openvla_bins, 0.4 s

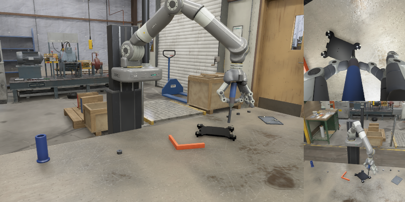R 418 7 1155, -4 97 23, 100 2 9, 23, tips 0 -26 158, 30 103 173, 0 20 160, -30 95 176. Base. Camera 426, 0 -98 -22

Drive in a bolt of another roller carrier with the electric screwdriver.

140 134 124 128 105 116 13 128 128 128 128 128 128 128 128 128 128 128 128 128 128 128
